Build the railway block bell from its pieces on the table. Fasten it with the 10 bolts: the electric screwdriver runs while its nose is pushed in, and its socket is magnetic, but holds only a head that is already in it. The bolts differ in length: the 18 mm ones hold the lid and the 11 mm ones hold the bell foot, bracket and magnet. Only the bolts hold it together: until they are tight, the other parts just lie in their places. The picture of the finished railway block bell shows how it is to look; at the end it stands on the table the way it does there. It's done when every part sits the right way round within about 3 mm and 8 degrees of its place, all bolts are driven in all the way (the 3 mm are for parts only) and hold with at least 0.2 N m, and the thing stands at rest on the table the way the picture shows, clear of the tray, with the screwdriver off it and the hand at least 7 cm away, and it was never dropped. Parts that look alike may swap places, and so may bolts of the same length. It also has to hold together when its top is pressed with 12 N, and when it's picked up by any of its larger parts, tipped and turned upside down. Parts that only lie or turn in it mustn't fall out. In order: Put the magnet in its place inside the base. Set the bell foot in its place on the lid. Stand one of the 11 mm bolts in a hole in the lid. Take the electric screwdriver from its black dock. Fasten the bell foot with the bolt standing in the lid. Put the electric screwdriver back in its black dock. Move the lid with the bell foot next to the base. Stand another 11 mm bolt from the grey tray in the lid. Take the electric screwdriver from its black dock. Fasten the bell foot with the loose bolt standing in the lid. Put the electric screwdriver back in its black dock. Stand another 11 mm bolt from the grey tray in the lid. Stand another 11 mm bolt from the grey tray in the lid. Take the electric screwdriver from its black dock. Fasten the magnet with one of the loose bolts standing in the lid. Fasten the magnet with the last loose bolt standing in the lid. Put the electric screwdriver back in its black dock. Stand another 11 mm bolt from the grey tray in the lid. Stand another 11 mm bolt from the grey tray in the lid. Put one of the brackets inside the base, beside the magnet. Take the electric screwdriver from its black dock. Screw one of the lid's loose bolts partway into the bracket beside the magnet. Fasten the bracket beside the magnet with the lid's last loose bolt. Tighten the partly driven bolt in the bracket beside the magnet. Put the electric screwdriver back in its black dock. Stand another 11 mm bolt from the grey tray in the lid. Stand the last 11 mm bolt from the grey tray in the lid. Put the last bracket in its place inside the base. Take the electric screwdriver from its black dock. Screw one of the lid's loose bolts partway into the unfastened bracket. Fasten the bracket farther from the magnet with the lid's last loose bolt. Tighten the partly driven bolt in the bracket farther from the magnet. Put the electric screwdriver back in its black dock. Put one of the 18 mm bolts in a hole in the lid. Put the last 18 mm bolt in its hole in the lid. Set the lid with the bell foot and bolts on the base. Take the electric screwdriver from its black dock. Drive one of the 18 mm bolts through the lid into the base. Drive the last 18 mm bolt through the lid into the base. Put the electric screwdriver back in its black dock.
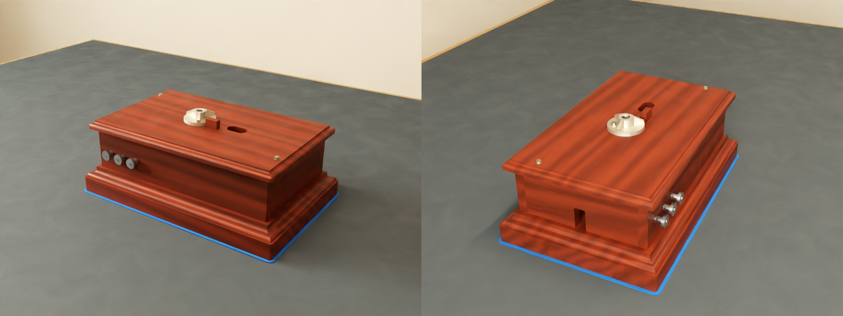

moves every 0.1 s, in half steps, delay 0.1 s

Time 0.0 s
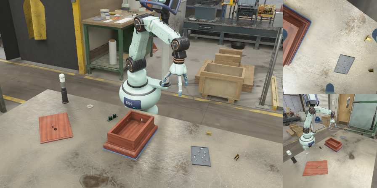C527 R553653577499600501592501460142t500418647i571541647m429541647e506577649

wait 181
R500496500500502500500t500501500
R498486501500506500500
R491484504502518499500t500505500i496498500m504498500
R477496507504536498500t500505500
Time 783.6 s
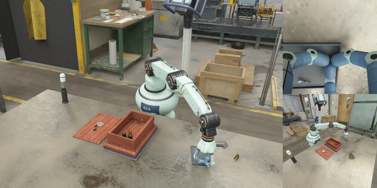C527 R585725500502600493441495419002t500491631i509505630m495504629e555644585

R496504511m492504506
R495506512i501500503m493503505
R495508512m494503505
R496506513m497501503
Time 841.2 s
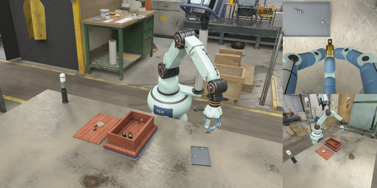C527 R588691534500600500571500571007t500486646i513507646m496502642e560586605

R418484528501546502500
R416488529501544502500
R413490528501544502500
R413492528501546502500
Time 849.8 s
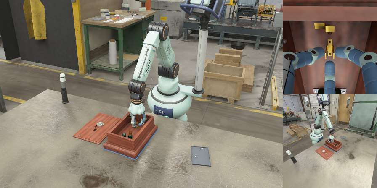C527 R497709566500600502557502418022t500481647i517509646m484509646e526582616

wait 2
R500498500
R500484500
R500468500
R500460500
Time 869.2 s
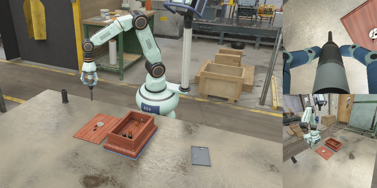C527 R425672624499600498510498400030t500476644i522513645m484509643e502571649

R585514451501482497500
R582514450501482497500
R582516450501482497500
R577518452501484497500
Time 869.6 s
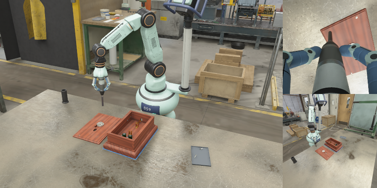C527 R444676613500600499524499403030t500476644i522513645m484509643e511569650

R570518456502484499500
R556518465501488497500
R543520474501490497500
R527520482499492498500
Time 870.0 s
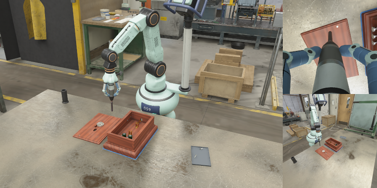C527 R458680604500600501534501406030t500476644i522513645m484509643e513569650

R513518491
R504510498499498498500
R500502500
hold
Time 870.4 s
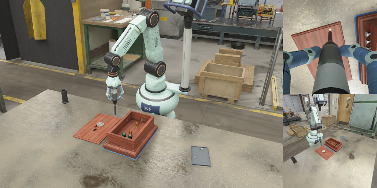C527 R460684602501600501537500407029t500476644i522513645m484509643e512569648

Ri477484485m517492490
Rt501515493
Rt501515493
Rt501515493
Rt501515493
Rt501515493
Rt501515493
Rt501515493
Rt501515493
R501504502i476486486m517490489
R502516504
R504522503
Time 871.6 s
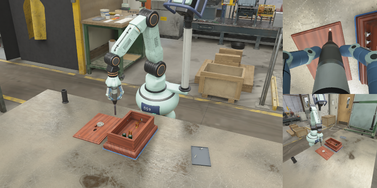C527 R461685602501600500537500407029t500476644i522513645m483509643e512570648

R504518503
R501510502
R501502502
hold
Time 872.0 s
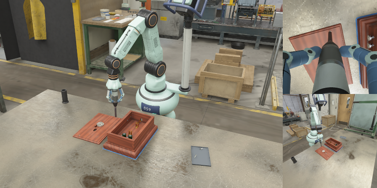C527 R461689603501600501537500407029t500476644i521513645m483509643e511570647

R500498500
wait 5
R502500499
R503504501
R501510502
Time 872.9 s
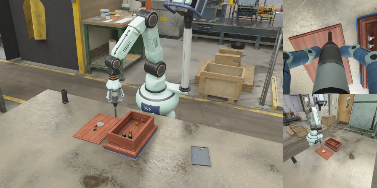C527 R461689603501600500537500407029t500476644i521513645m483509643e510570647

R500516500
R500516500
hold
Ri477486487m517491490
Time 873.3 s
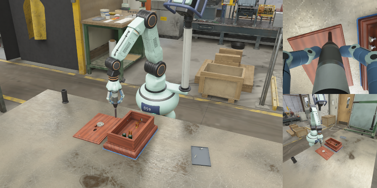C527 R461691603501600501537500407029t500476644i522513645m483508643e509571646

R500506500
hold
hold
hold
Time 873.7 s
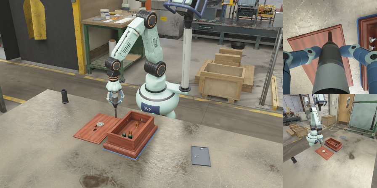C527 R461691603501600501537500407029t500476644i522513645m483508643e509571646

hold
hold
hold
hold
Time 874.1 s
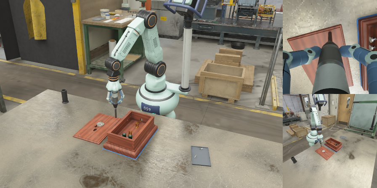C527 R461691603501600501537500407029t500476644i522513645m483508643e509571646

hold
R501496502
R501484502
R500474500
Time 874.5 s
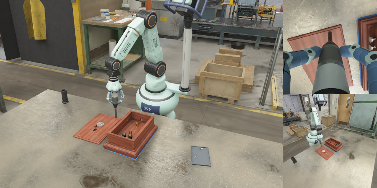C527 R461690603501600501537500407029t500476644i521513645m483508643e510570647

R499466498
R498472496
R496482496
R498490496
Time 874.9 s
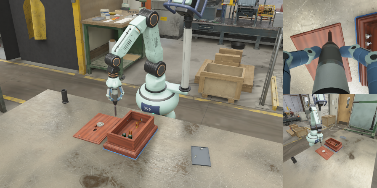C527 R461685602501600500537500407029t500476644i521514645m483508643e512569649

hold
hold
hold
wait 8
R500492500500498500500
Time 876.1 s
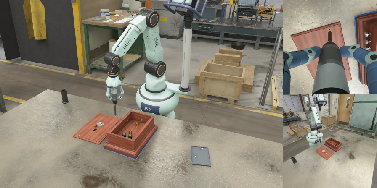C527 R461684602501600501537500407029t500476644i521514645m483508643e512569649

R502482499500494500500t500516493
R508468494500484500500i478485487
R519456484500472500500m518492490
R529448474500462500500
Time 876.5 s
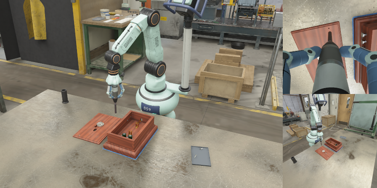C527 R464677600501600501551500414029t500476644i521513645m483508643e515568651

R536446469500454500500
R543446465500448500500
R546452461500446500500
R549460460500442500500
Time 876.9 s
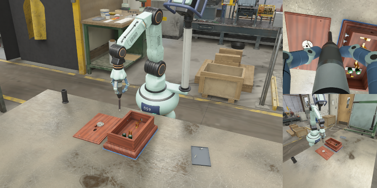C527 R472667593500600501578501437029t500476644i521513645m483508643e520567655

R553472458502442499500
R557482458502440499500
R555492459499440498500
R556502456499440498500
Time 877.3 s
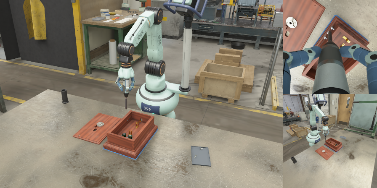C527 R484663583499600502598501479029t500476644i521513645m483508643e520567655

R555510454499444498500
R555518454499444498500
R553522458500448500500
R545528464500454500500
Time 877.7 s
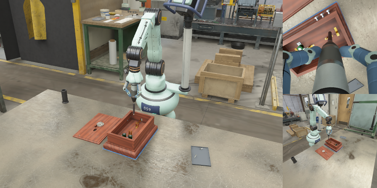C527 R496667574499600502598501521029t500476644i521513645m483509643e518568649

R531532473499460498500
R519534484499472498500
R508532494499486498500
R503524501
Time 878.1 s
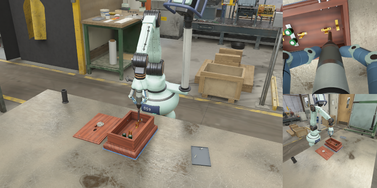C527 R501674569499600502591500542029t500476644i521513645m483509643e518570643

R501512502
hold
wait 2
Rm518491490
hold
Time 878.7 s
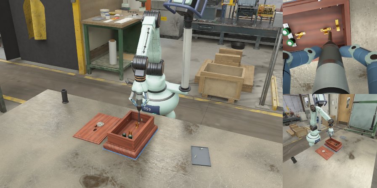C527 R501676569500600501591500542029t500476644i521513645m483508643e517570643

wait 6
Rm518491489
R496506502
R495514503
R494514501
R496510500
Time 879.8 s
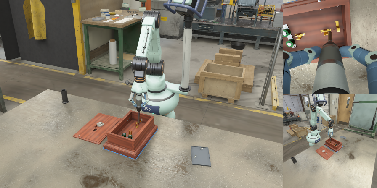C527 R500678570500600501591500542029t500476644i521513645m483508643e517571642

R498506501
hold
hold
hold
hold
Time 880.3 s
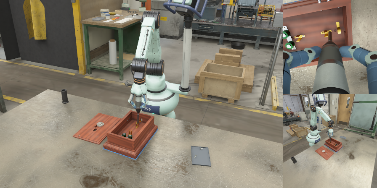C527 R500680570500600501591500542029t500476644i521513645m483508643e517571641

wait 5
R498500501
R498502501
R501504502
R501504502
R500502500
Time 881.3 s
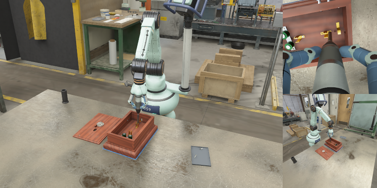C527 R500681570500600501591500542029t500476644i521513645m483508643e517571641

R500502500
R500502500
hold
hold
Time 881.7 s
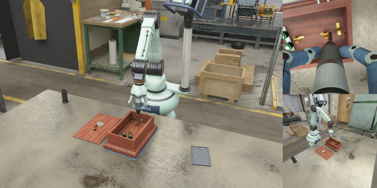C527 R500682570500600501591500542029t500476644i521513645m483508643e517571640

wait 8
R501498502
R499500503
hold
R500500500
hold
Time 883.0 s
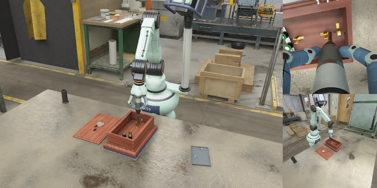C527 R500682570500600501591500542029t500476644i521513645m483508643e517571640

R500500500
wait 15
R502500499
hold
R502498499
R504498498
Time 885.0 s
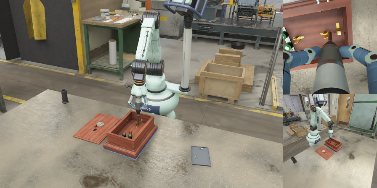C527 R500682570500600501591500542029t500476644i521513645m483508643e517571640

hold
hold
R500500500
hold
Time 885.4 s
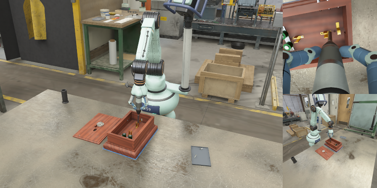C527 R500682570499600502591500542029t500476644i521513645m483508643e517571640

hold
hold
R500498500500500500500m518491490
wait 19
Ri477486487
hold
hold
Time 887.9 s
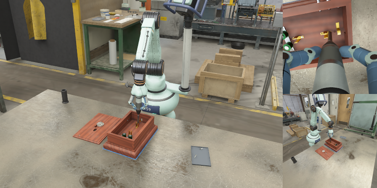C527 R500682570499600502591500542029t500476644i521514645m483508643e517571640

hold
hold
hold
hold
hold
hold
Ri478485487
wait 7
R500502500
R500504500
R500506500
R500508500
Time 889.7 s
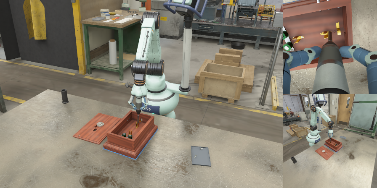C527 R500682570499600502591500542029t500476644i521514645m483508643e517571640

hold
R501506502
hold
R500506500
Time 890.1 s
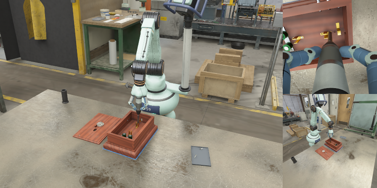C527 R500683570499600502591500542029t500476644i521514645m483508643e517571640

R500508500
hold
hold
hold
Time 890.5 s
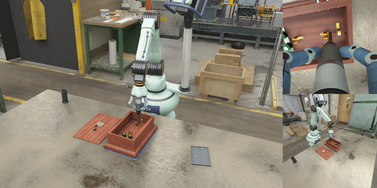C527 R500683570499600502591500542029t500476644i521514645m483508643e516572640

hold
R500506500
hold
hold
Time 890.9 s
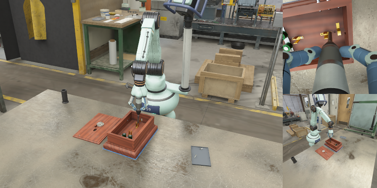C527 R500683570499600502591500542029t500476644i521514645m483508643e516572639

hold
hold
R500502500
R500494500
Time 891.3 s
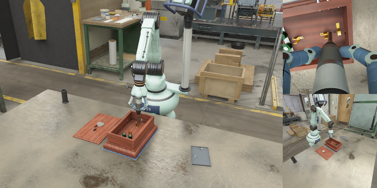C527 R500683570499600502591500542029t500476644i521514645m483508643e516572640

R500482500
R502472499
R505466497
R505476497m519492489
